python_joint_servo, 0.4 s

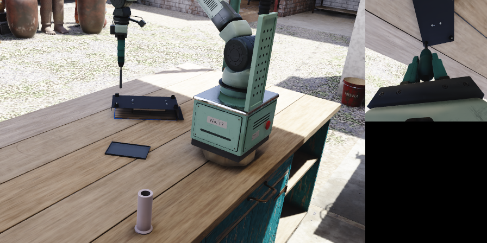R joints 14 47 23 75 -19 62 -29, 584 -39 1017, -1 0 -100, -65 76 1, 30. Camera -594 1245 1478, 50 -77 -40, -82 -57 8
arm.servo_j([0.247, 0.829, 0.407, 1.301, -0.338, 1.089, -0.505])
arm.gripper.move(0.030)

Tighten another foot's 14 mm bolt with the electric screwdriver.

arm.servo_j([0.227, 0.853, 0.405, 1.256, -0.336, 1.099, -0.491])
arm.gripper.move(0.000)
